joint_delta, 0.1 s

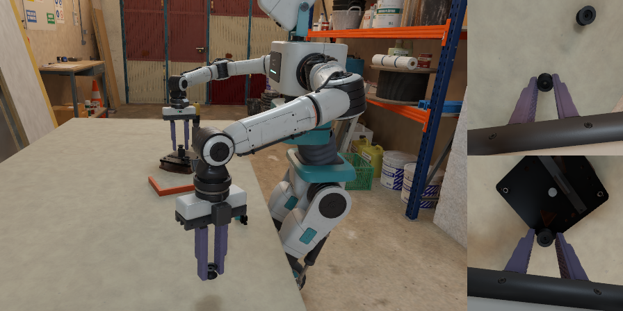R joints 80 31 -91 88 84 -83 134, 489 -135 54, -3 4 -100, 97 24 -2, 38. L joints 76 83 -92 65 -85 75 -80, 370 661 50, 0 0 -100, -87 -49 0, 26. Torso joints 335. Base. Camera 381 1245 491, -8 -94 -32, -100 7 4

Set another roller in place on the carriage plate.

R500501500501500500500499 L500513510593481499548474 B500500500
